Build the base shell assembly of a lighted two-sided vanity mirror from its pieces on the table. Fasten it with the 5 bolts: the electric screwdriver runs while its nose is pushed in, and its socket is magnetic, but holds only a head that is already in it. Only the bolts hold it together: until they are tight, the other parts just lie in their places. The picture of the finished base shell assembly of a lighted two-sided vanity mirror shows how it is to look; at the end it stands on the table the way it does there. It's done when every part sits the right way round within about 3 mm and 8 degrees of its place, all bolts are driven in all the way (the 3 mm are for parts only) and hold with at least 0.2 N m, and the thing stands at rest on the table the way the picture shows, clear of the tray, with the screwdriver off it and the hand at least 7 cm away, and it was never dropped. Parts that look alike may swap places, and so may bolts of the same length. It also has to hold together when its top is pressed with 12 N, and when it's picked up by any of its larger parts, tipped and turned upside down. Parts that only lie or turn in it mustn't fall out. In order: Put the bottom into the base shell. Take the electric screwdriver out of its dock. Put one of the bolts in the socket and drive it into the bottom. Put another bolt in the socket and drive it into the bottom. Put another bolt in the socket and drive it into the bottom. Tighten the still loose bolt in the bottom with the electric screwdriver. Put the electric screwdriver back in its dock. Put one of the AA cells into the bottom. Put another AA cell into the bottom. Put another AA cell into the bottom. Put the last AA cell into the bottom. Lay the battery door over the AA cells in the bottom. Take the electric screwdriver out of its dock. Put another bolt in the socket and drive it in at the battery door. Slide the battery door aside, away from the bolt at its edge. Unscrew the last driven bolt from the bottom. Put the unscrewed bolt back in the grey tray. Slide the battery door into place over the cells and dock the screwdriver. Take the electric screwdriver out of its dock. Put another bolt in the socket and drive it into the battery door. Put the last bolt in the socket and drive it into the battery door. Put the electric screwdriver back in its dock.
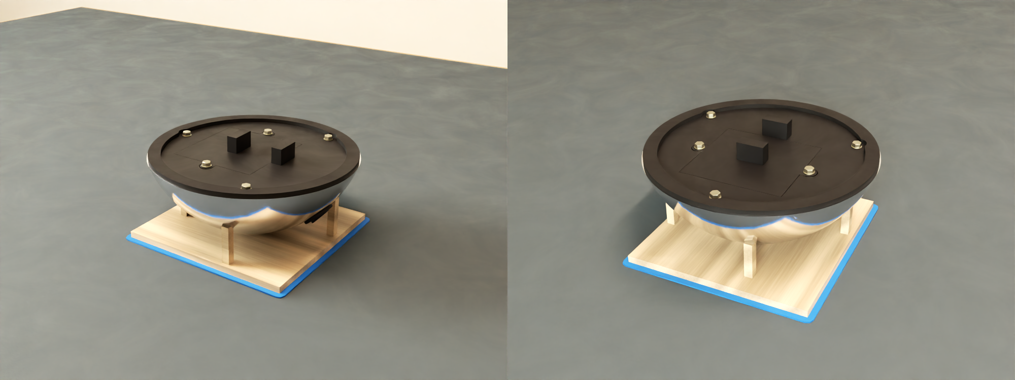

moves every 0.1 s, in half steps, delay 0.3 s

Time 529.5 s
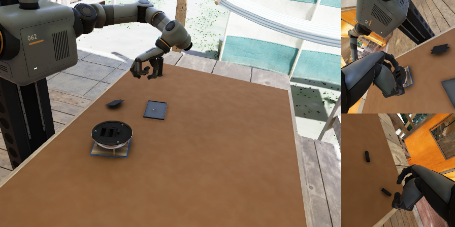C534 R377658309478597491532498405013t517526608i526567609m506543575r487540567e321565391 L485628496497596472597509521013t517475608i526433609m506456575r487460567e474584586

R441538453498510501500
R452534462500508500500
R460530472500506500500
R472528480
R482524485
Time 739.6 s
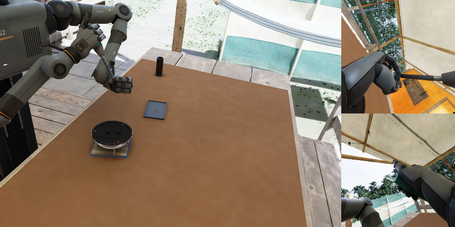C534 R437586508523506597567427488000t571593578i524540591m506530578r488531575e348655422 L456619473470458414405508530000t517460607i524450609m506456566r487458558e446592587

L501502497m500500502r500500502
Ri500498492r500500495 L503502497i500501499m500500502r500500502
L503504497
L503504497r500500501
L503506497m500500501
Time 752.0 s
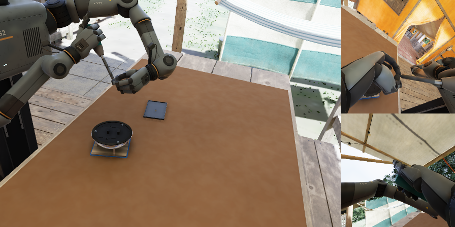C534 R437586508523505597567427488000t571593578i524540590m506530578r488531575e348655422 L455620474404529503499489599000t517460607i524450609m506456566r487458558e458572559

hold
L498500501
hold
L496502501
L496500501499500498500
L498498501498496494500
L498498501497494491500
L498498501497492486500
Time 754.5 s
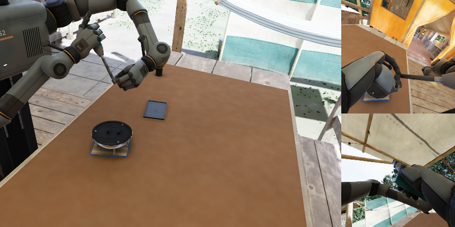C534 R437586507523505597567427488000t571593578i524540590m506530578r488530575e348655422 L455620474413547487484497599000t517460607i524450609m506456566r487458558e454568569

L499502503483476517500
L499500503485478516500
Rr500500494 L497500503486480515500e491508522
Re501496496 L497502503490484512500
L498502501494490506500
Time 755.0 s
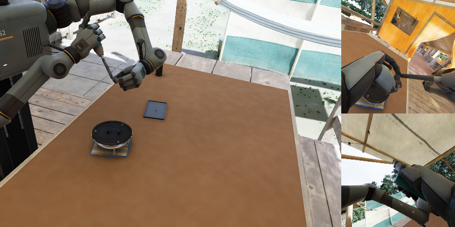C534 R437586508523505597567427488000t571593578i524540590m506529578r488530575e348655422 L455620474412532465465507593000t517460607i524450609m506456566r487458558e451572578

hold
Rm500500493 L500498500498498501500
L498498501t502497499
hold
hold
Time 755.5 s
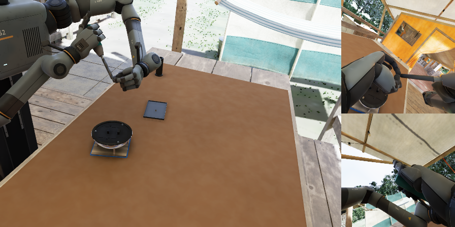C534 R437586508523505597567427488000t571593578i524540590m506529578r488530574e348655422 L455620474415522452454510588000t517460607i524449609m506456566r487458558e449575581

Li500504498
L498500501497494503500
L498500501492490507500
L499500503490484512500
L497502503486480515500
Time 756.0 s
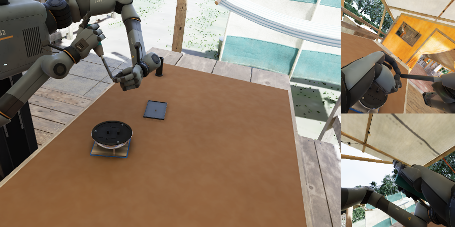C534 R437586508523505597567427488000t571593578i524539590m506529578r488530574e348655422 L455620474415521452453511588000t517460607i524449609m506456566r487458558e449575582

L497502503483476517500
L496502501483476517500
L496502501485476516500
L496502501486478515500
L496500501490484512500
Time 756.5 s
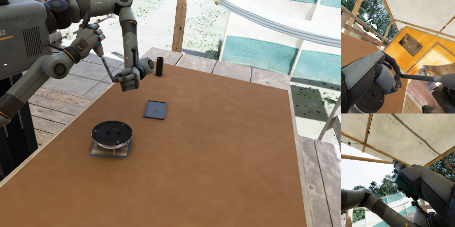C534 R437586508523505597567427488000t571593578i524539590m506529577r488530574e348655422 L455620473422506438439514578000t517460607i524449609m506456566r487458558e447578586

L498500501493488509500
Li500505497
hold
hold
hold
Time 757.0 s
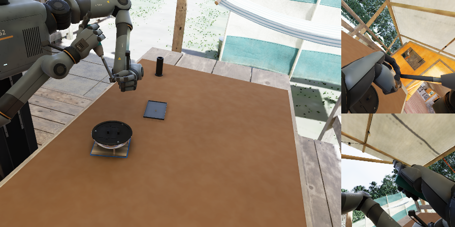C534 R437586508523505597567427488000t571593578i524539590m506529577r488530574e348655422 L455619473434489425425514564000t517460607i524450609m506456566r487458558e445581588

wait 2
L498500501497496503500e501496497
Re501498497 L496500501494490506500
L496500501491486510500
L496500501488482513500
L496502501485478516500
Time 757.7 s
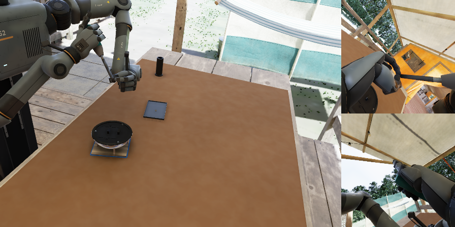C534 R437586508523505597567427488000t571593578i524539590m506529577r488530574e348655422 L455620473437486424423514562000t517460607i524450609m506456566r487458558e445581588

L496500501483476517500
L496500501483476517500
L496500499485478516500
L496500501488482513500
L498500501493488509500
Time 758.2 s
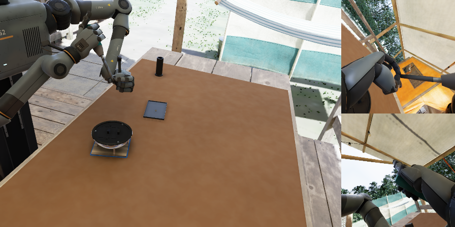C534 R437586508523505597567427488000t571593578i524539590m506529577r488530574e348655422 L455619473455468416411510544000t517460607i524450609m506456566r487458558e446585588

L498500501495494504500
L498498501498498501500
hold
hold
hold
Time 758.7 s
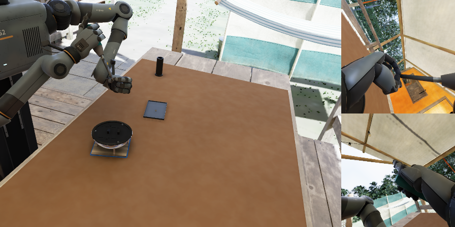C534 R437586508523505597567427488000t571593578i524539590m506529577r488530574e348655422 L455619473468458415406505532000t517460607i524450609m506456566r487458558e447589586

Li500504497
L500500500t502498499i500503498r500500501
L501502497m500500501r500500502
L501502497i500502498m500500502
L501502497t501499499m500500503r500501503
L501502497i500502499m500500503
L501502497m500500503r500501502
L503506497r500500502
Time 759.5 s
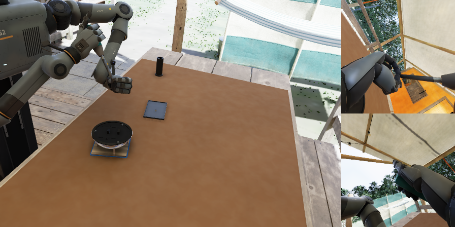C534 R437586508523505597567427488000t571593578i524539590m506529577r488530574e348654422 L456619473468458415406505532000t517460607i524450609m506456566r487458559e447590586

L506510494i500501499m500500502
L514508493
L522506496t500499500r500500501
L525500499m500500501
L524494502
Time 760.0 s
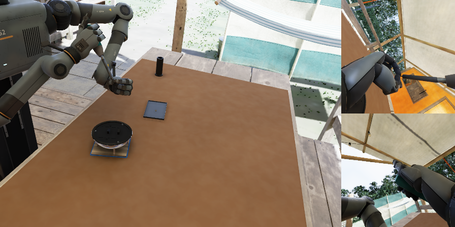C534 R437586508523505597567427488000t571593578i524539590m506529577r488530574e348655422 L456621472468458415406505532000t518461607i524450609m506456570r487459563e448591584

L522492503
L523492505
L516492503r500501501
hold
L500500500
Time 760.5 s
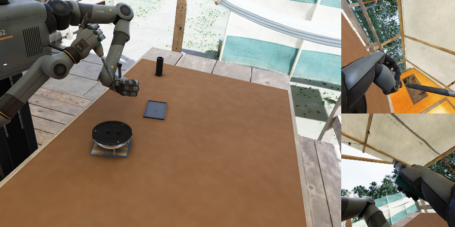C534 R437586508523505597567427488000t571593578i524539590m506529577r488530574e348655422 L463621472468458415406505533000t518460607i524450608m506456572r487459564e448591584

hold
hold
hold
hold
hold
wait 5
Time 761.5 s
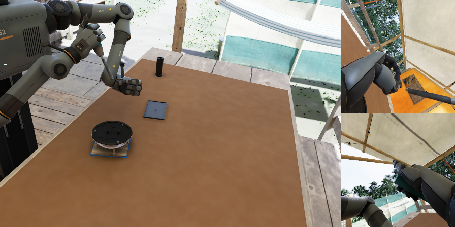C534 R437586508523505597567427488000t571593578i524539590m506529577r488530574e348655422 L465620472468458415406505533000t518460607i524450608m506456572r487460564e448590584

hold
hold
hold
hold
hold
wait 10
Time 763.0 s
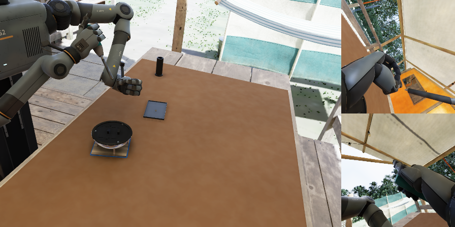C534 R437586508523505597567427488000t571593578i524539590m506529577r488530574e348655422 L465620472468458415406505533000t518460607i524450608m506456572r487460564e448590584

hold
hold
hold
hold
hold
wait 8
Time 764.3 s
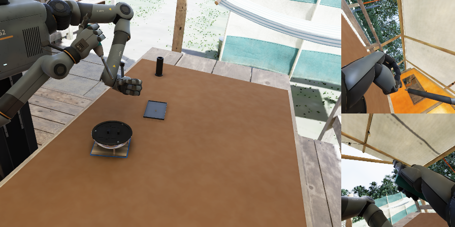C534 R437586508523505597567427488000t571593578i524539590m506529577r488530574e348655422 L465620472468458415406505533000t518460607i524450608m506456572r487460564e448590584

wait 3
Lt500498499i500501499m500500501
L500502500505500496500t501492496i499507496m500500499r500499499
L502506499510498492500t502488494i499510493m500500498r500499498
R502500495501500504500 L504512501515498488500t502492496i500507495m500500499r500500499
R507502489506498511500 L507518502518496485500t501497499i500501498m500500502r500500502
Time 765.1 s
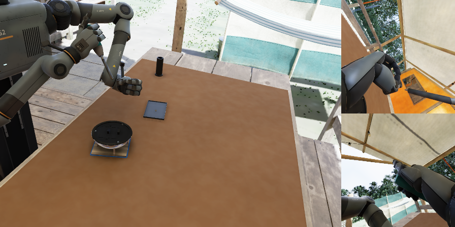C534 R437586508523505597567427488000t571593578i524539590m506529577r488530574e348655422 L465620472468458415406505533000t517460607i524451608m506456572r487460564e448590584

R513508478512498515500 L513526500520496480500t501506501i501492501m500500504r500501504
R520516467515496518500 L516532497524496479500t500502501i500496501
R529526456516496522500 L518536496528496477500t501508501i501492501
R536532445520496525500 L518538498528496477500t500503500i500497500
R540536439520496527500 L518540498528496477500t500505500i500495500
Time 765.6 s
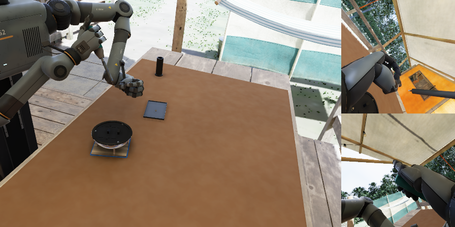C534 R439587505522501598572433485000t571593578i524539590m506529577r488530574e347655422 L467625472467475409406512531000t517458606i524450608m506456573r487460565e447588585

R542540438520494527500 L518540498527496475500e504490494
R541542436520494527500 L520540497527494475500
R538542440520496527500 L521542494528494477500
R532540446520496525500 L520544495528496477500
R527532456516496522500e498490477 L518540496528496477500
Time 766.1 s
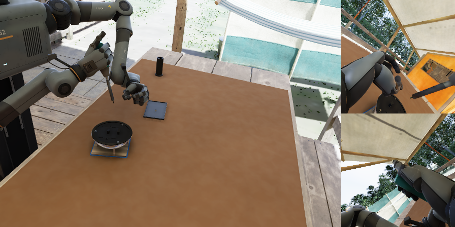C534 R450596490518487597587455478000t571593578i524539590m506529577r488530574e344651414 L471637470468506405408524532000t517466607i525442609m506456575r487460567e447586585

R522528467513498519500 L518540496530496477500
R515522478510498516500 L517540494528496477500
R509516484508498512500 L517540494527494475500e512492481
R504512492505500509500m500500493e498496494 L518538496527494475500
R501506497 L515536495528496477500
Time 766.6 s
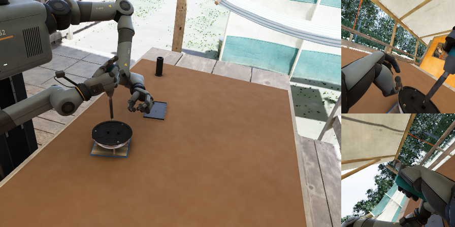C534 R459607476519473594595482475000t571593578i524539590m506529577r488530574e343647405 L478651468478540411414535537001t517466607i525441609m506456575r487460567e449586583

L513536495529496479500e514486474
R498496501500500500500e501500502 L513526495524496479500
Ri500498492 L509524497520496480500e515482469
R500500500e501510504 L506518498518496485500
L505508496517498488500
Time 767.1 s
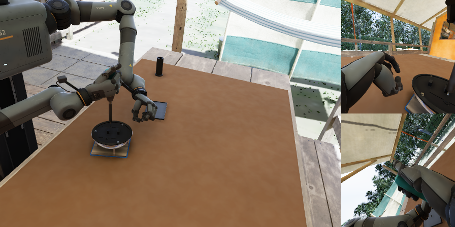C534 R461610474520470593596488475000t571593578i524539590m506529577r488530574e343645404 L482662467491562422419541542001t517466607i525441609m506456575r487460567e452584578

Rr500500494 L500510500514498491500
L502500499510500492500
hold
L500500500501500497500
hold
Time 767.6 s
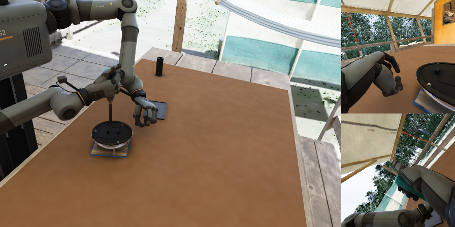C534 R461610474520470593596488475000t571593578i524539590m506529577r488529573e343646404 L484668467503575434424545547001t517466607i525441609m506456575r487460567e455580571

hold
hold
hold
hold
hold
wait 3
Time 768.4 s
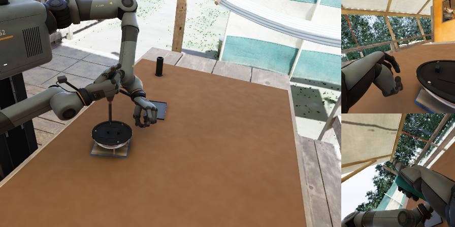C534 R461610474520470593596488475000t571593578i524539590m506528577r488529573e343646404 L485668467504576435425545548001t517466607i525441609m506456575r487460567e455580571

hold
hold
hold
hold
hold
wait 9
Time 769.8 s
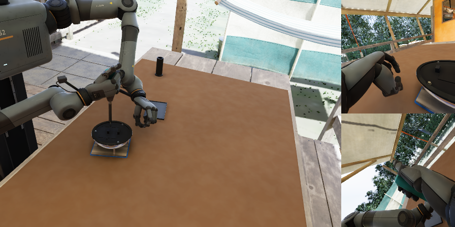C534 R461610474520470593596488475000t571593578i524539590m506528577r488529573e343646404 L485668467504576435425545548001t517466607i525441609m506456575r487460567e455580571

hold
R499498503
R498496507
hold
hold
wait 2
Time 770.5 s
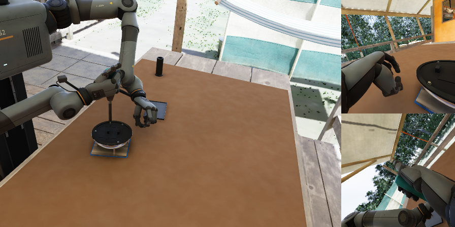C534 R460609475520470593596488475000t571593578i524539590m506528577r488529573e343647405 L485668467504576435425545548001t517466607i525441609m506456575r487460567e455580571

hold
hold
hold
hold
hold
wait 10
